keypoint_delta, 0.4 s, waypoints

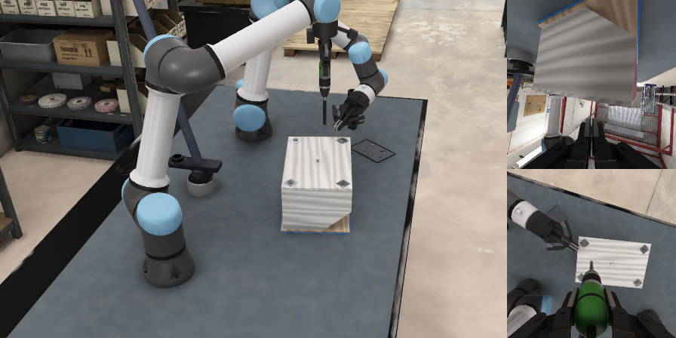R 176 706 1702, 0 100 0, -2 0 -100, 35. L 232 944 1771, -58 22 -78, 81 11 -57, 2. Camera 1143, -3 53 85, 100 6 0

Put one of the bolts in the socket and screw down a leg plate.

R500499500500500490500500510 L472506465492471499500476495
